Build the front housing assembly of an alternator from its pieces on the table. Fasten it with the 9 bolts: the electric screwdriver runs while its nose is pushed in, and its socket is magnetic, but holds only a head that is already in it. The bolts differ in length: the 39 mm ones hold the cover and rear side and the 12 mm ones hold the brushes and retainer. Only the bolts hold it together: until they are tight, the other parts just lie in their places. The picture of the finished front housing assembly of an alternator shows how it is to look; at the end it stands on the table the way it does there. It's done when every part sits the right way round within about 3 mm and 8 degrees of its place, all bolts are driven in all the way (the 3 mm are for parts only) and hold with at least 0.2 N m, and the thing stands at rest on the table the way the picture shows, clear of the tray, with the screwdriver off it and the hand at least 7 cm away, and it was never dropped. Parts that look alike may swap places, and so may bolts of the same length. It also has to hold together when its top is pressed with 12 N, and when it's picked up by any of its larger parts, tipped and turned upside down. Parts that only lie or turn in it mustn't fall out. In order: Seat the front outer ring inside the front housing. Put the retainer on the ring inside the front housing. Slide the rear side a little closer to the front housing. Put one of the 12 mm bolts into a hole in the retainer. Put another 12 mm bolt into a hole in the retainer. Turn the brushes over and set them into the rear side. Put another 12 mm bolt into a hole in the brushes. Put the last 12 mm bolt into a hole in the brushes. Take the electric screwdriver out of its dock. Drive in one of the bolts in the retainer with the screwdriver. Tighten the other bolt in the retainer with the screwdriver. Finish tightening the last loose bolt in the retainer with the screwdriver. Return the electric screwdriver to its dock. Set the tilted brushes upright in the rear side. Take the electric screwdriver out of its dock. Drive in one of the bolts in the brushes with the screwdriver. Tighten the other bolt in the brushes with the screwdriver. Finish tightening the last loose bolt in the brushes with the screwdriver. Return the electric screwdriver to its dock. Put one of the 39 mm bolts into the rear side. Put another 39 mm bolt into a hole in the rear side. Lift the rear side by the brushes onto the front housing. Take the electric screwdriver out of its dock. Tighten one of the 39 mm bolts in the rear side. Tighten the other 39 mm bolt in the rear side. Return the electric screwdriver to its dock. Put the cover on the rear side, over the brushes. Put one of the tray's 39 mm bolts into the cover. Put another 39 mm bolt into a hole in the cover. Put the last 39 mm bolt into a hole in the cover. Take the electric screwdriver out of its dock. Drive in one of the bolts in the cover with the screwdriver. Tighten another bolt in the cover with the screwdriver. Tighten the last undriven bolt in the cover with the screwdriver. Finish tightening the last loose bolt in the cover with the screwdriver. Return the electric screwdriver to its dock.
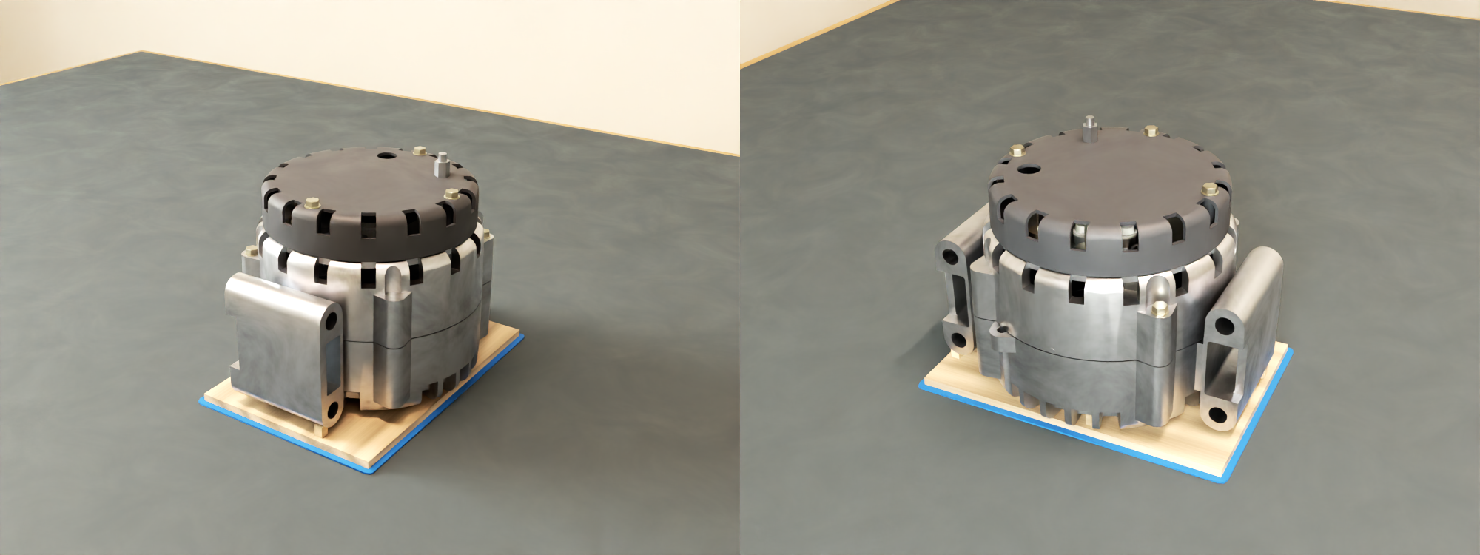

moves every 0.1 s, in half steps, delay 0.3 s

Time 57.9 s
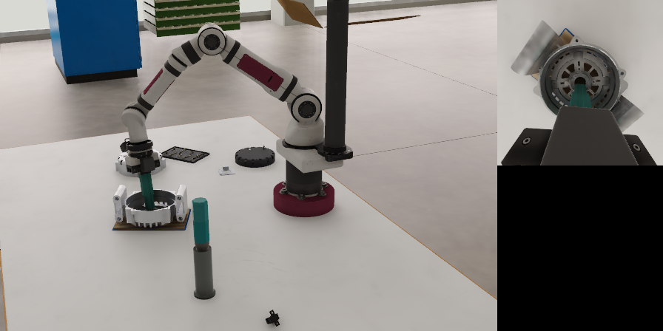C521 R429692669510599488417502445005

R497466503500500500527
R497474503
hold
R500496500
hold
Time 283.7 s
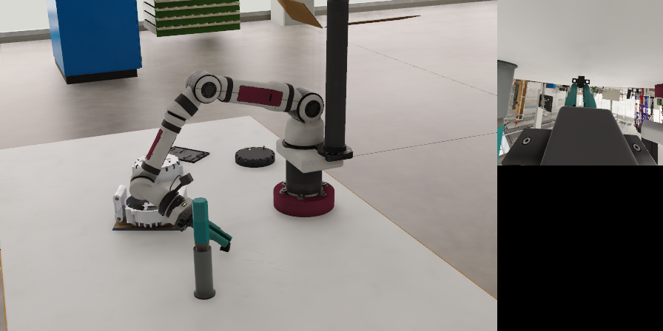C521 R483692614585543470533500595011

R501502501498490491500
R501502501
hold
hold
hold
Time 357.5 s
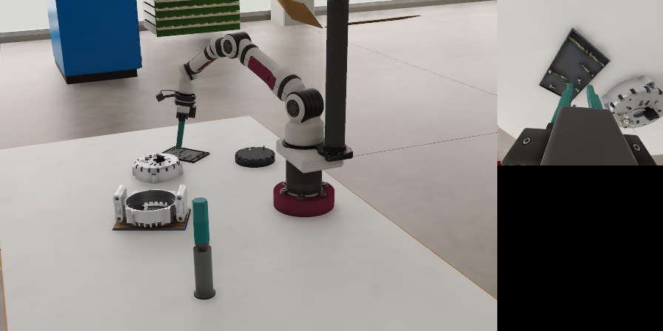C521 R437693787476597497503498400026

R500500500497498538500
R499498501497498538500
R497498500497496538500
R499498499497496538500
R499498501497496538500
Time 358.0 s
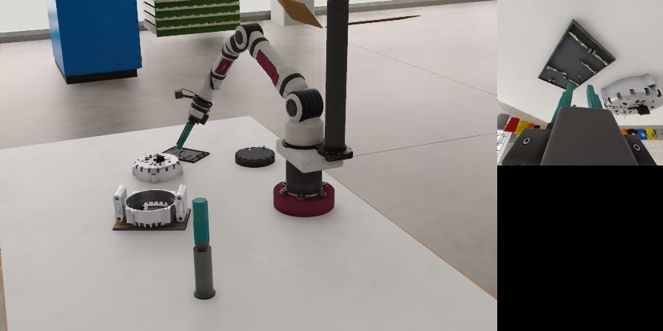C521 R436692787445583495507498400026

R499496501498496537500
R499494501498498534500
R500494503497498530500
R500498500499498523500
R500500500499498514500
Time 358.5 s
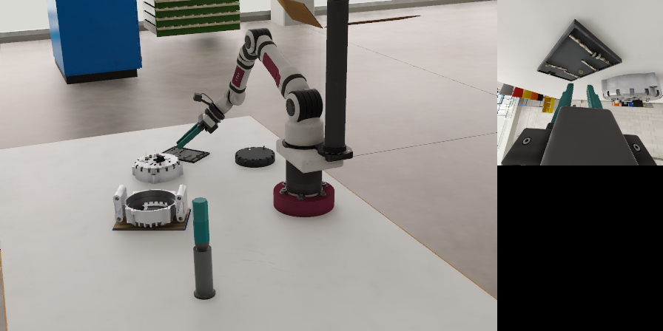C521 R436691787420560492510500400026

R500498500
R500500500500500503500
R500500500
hold
hold
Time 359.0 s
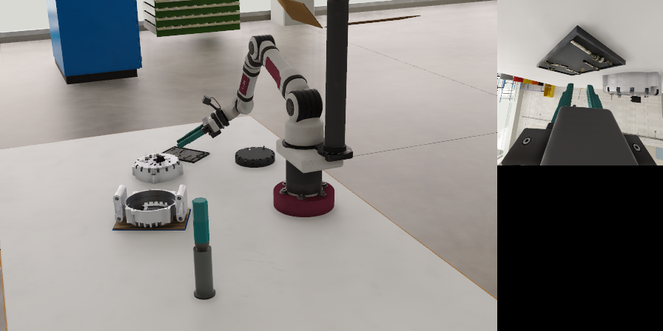C521 R436691788414550491511500401026

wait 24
R500508500500502500487
R500522497500506500500
R500530497500506500500
R499528499500506500500
R499526499
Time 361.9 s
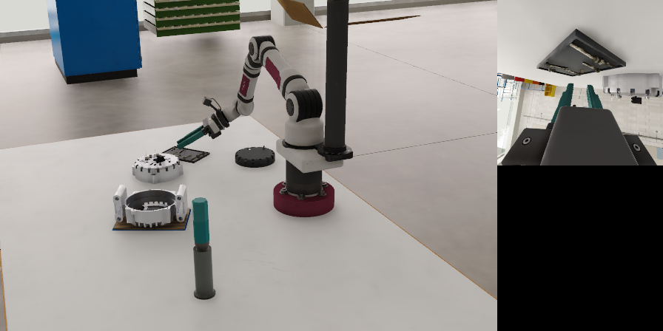C521 R436693787413550492509500400013

R500522500
R500516500
R500508500
hold
hold
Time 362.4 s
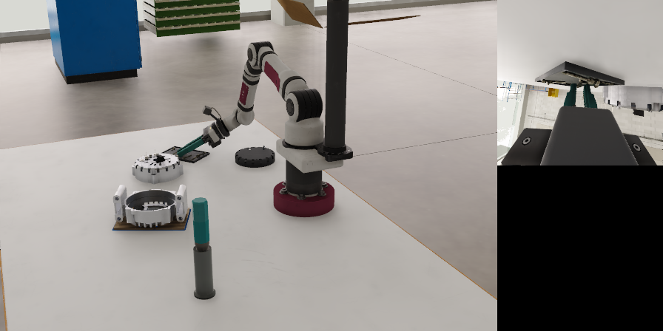C521 R436699787413549495507500400013

R501504499499500499487
hold
hold
hold
R499496499
R499482499
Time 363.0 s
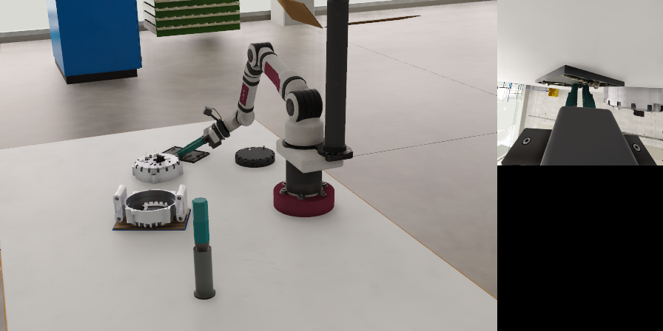C521 R436699787413549494506500400008

R500470500
R503472500
R503478500
hold
hold
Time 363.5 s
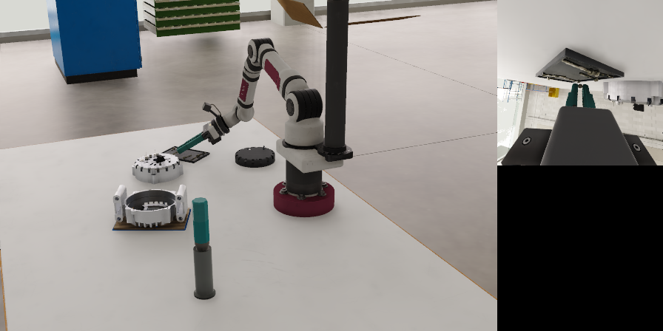C521 R436694787413550495506500400008

hold
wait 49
R500498500501498499500
R497496497507494499500
R496494493513490499500
R496492490518484499500
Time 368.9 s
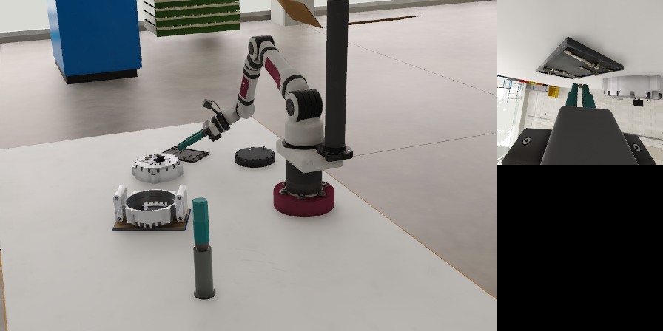C521 R436693787414550494508501400008

R496490487523478498500
R495488486524476500500
R495488486526476498500
R496490487526474498500
R496490487527474500500
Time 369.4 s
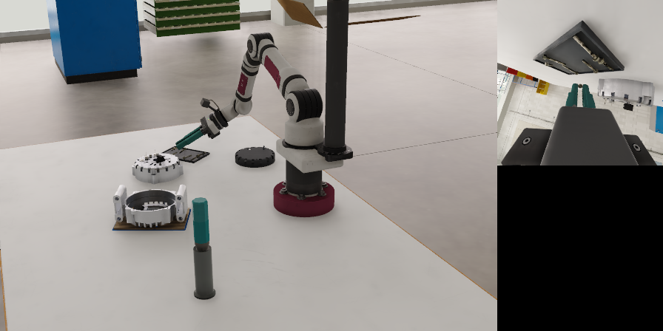C521 R435691784415552490523518404008

R496488487527474500500
R496490484526474498500
R496490484524474500500
R496490487525474501500
R496490487525474501500
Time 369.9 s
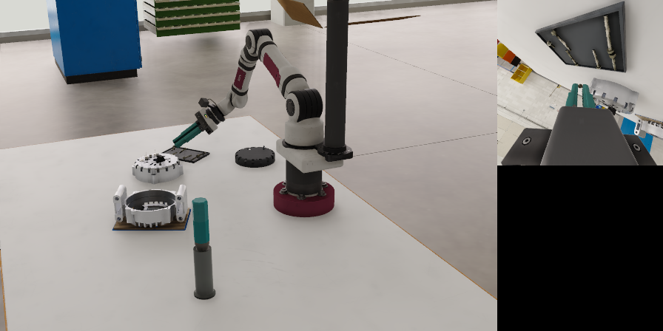C521 R434688780420557484545540420008

R496492487524474500500
R496492487524472500500
R498492486525472501500
R498492486525474501500
R496492484523474501500
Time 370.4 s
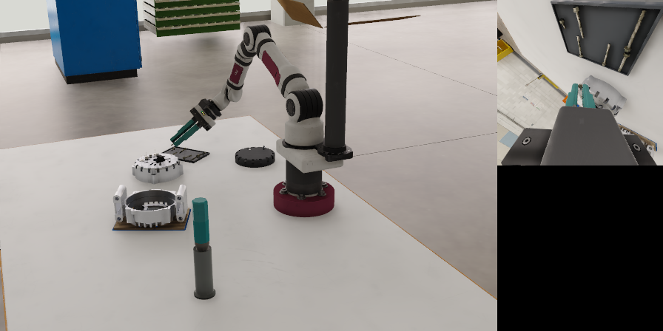C521 R433685777424562478562557446008

R496492484523472501500
R498492486524472503500
R498492489524472503500
R496492487523472501500
R496494487523472501500
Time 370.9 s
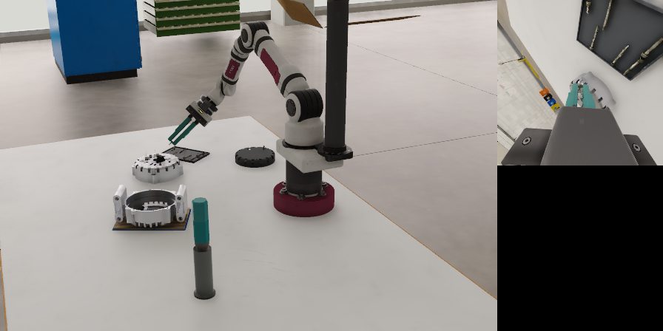C521 R432683772429566474571567478008

R498494486523472501500
R499496487523472501500
R499496487523470501500
R499494487521470502500
R499494487521472502500
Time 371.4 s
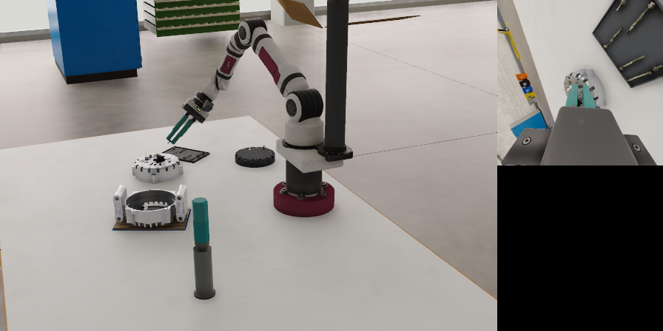C521 R432681769436571472572569512008

R496496487521470502500
R496496487521470502500
R499496487521470502500
R499496487521470502500
R499498487520470501500
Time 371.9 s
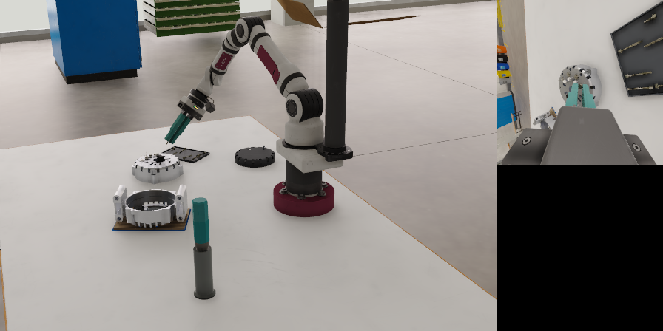C521 R431680765443576470562564545008

R499498487520470501500
R499498487518468502500
R499498487518468502500
R499498487518468502500
R501500489518470502500
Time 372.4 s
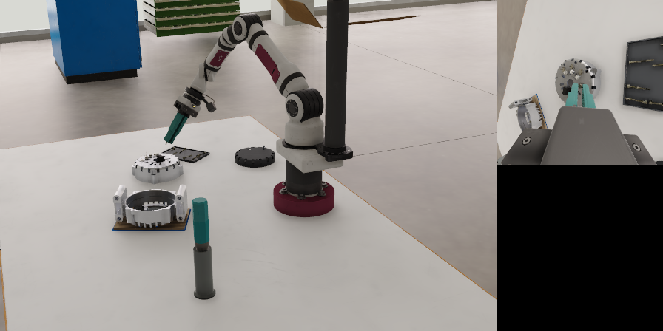C521 R431679761451582470541552575008

R501500489518470502500
R499500487517468501500
R499500487517468501500
R499500490517468501500
R501498489517466501500
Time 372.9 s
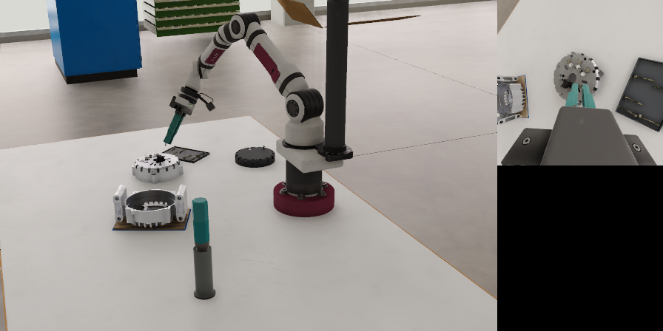C521 R431679758458586471518540590008

R501498489515466502500
R499500487515468502500
R499500487515468502500
R501502489514468501500
R501502489514466501500
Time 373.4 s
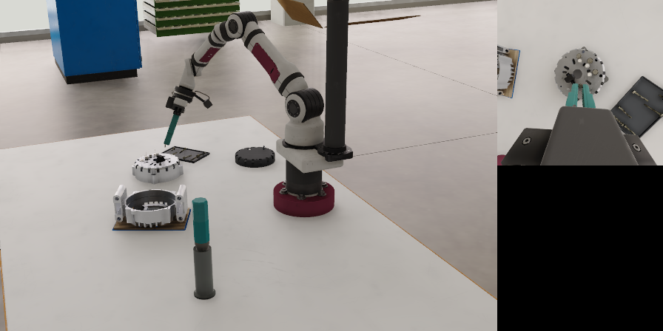C521 R431679755466590473485523596008

R499502490514466501500
R499502490514466501500
R499502490514466501500
R499502490513466499500
R501504489511470501500
